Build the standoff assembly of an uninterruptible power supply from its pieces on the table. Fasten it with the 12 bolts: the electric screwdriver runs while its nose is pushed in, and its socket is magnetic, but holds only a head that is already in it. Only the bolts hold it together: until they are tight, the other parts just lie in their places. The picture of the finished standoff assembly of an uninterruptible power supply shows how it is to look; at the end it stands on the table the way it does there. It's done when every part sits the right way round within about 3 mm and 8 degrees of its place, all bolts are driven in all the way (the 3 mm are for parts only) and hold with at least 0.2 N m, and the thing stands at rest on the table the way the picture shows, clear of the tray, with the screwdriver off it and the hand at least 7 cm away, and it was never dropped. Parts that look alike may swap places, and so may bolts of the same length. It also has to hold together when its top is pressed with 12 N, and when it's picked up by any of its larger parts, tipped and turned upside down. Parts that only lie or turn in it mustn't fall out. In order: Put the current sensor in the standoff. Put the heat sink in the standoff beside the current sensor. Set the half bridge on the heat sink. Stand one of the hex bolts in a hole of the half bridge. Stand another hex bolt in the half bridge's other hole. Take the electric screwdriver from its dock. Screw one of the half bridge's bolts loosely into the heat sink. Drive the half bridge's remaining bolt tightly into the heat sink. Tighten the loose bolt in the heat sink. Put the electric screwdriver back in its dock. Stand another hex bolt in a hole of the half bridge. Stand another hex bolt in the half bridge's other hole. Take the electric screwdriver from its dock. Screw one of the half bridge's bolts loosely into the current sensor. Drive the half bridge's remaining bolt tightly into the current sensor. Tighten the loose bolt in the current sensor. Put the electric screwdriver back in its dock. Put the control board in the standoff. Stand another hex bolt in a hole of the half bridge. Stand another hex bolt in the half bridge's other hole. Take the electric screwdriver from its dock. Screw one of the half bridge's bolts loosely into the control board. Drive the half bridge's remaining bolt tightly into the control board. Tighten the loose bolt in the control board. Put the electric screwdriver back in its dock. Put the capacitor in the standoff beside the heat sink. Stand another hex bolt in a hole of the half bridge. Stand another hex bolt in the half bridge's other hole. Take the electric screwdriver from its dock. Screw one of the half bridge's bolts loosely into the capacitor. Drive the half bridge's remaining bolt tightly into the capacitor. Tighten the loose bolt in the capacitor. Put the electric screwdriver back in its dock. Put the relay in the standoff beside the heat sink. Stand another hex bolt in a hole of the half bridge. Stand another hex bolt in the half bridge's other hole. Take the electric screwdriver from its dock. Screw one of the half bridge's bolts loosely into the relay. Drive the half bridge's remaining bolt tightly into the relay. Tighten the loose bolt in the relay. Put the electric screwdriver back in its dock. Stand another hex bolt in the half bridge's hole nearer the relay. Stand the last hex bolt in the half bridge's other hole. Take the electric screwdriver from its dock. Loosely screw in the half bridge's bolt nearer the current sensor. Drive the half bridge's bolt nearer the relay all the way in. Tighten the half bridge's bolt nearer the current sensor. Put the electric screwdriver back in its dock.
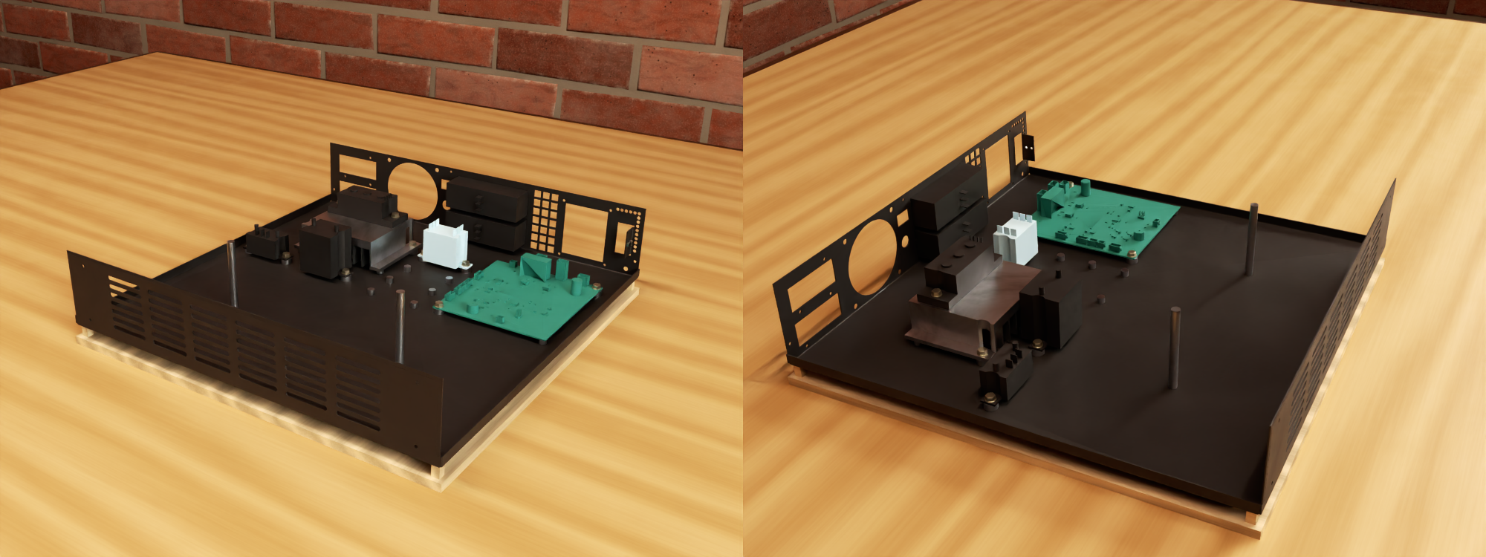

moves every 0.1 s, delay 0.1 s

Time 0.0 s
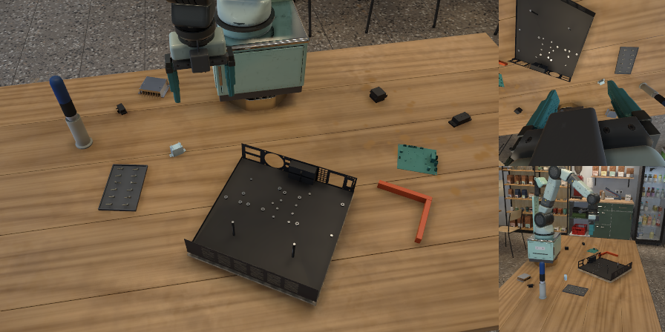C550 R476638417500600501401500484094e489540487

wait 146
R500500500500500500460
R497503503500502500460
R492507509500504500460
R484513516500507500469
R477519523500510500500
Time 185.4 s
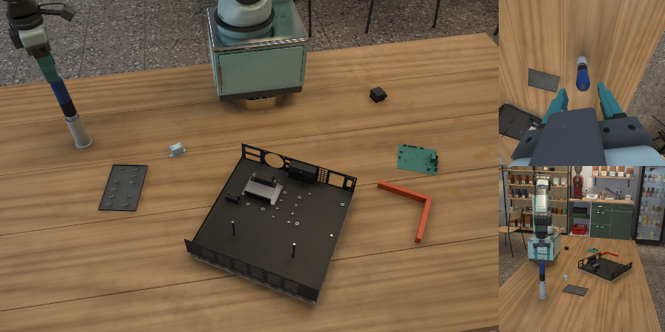C550 R379659464500600500457500590058e441556491

R500535502
R500537502
R500532501
R500523500
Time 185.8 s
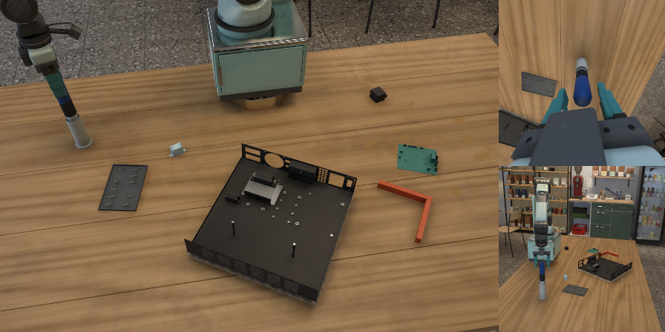C550 R379673464501600500457500590058e436562489

R500515500500500500460
R500508500500500500460
R500503500500500500460
R500500500500500500460
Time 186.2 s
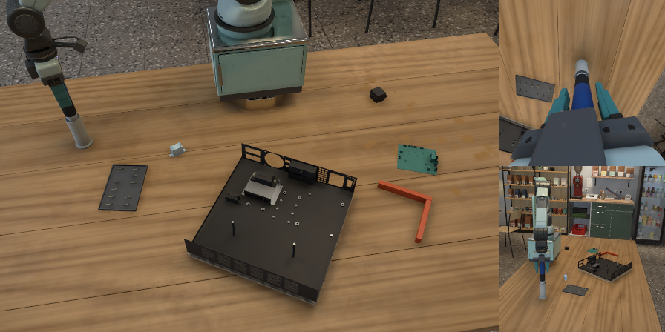C550 R379680464501600500457500590044e433565487

R500500500500500500468
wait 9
R500498500
R500493500
R500484500
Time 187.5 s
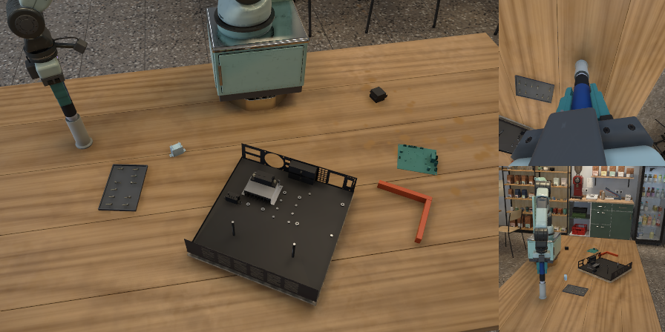C550 R379680464501600500457500590032e433565487

R500473499
R500463499
R499455500e516482511
R499455500
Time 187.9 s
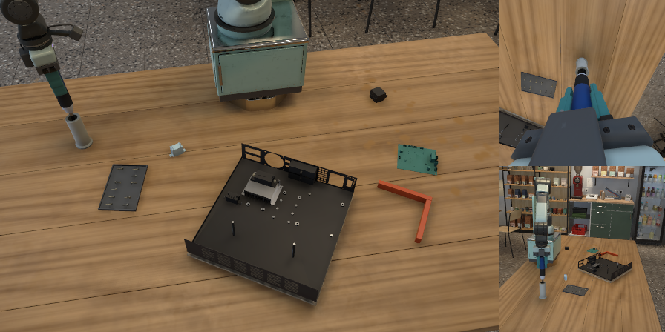C550 R379669464501600500457500591032e437560489

R499459500
R500466500
R500475500
R500485500
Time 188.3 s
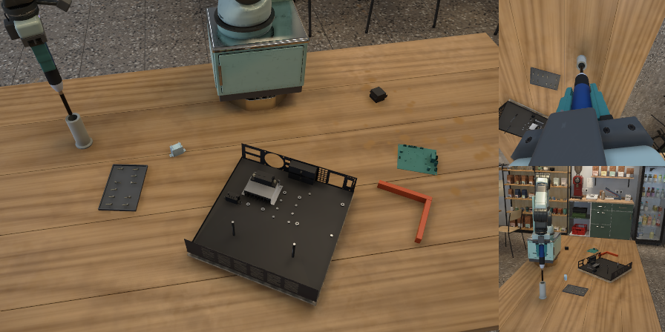C550 R379652464501600500457500591032e444554493

R500493500
hold
hold
hold
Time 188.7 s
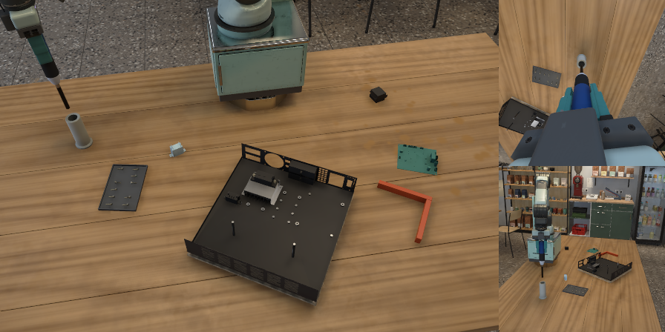C550 R379648464501600500457500591032e445553494

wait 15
R507500497500499500500
R516501494500497500500
R528502490500495500500
R539503486500493500500
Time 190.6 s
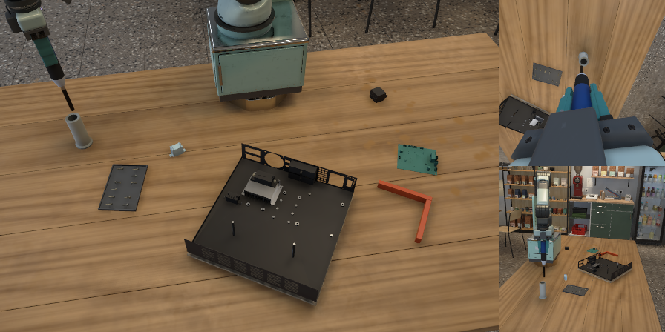C550 R383649462500600500455500589032e447551494

R545503484500492500500
R547503484500492500500
R547503484500492500500
R546504483500492499500
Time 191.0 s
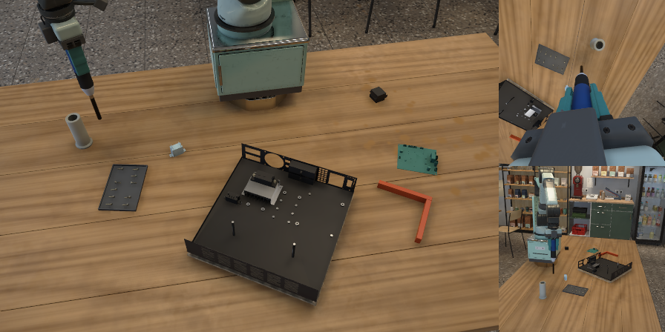C550 R403651456500600500444500583032e457546493

R547504482500492499500
R546504484501492500500
R548504483500491500500
R548504483500492499500
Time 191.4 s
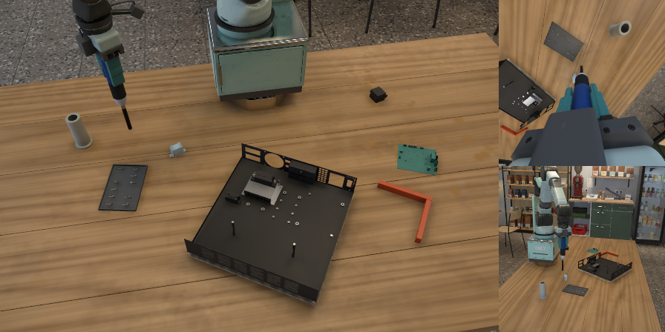C550 R424653448500600501434499575032e467542493

R547503483500492499500
R548503483500492500500
R548504484500492500500
R547505484500492500500
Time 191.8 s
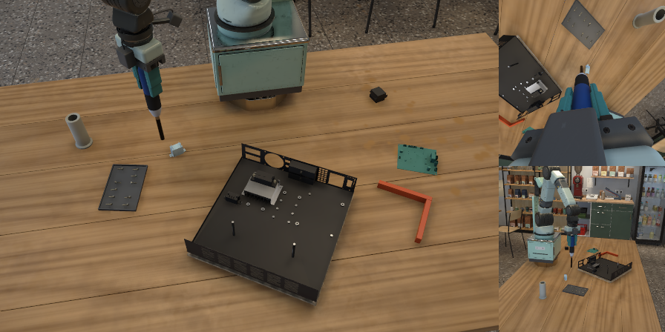C550 R445655441500600501425499567032e474540492

R548504483500491499500
R548504483500491499500e508501493
R547503483500492500500
R547503483500492500500
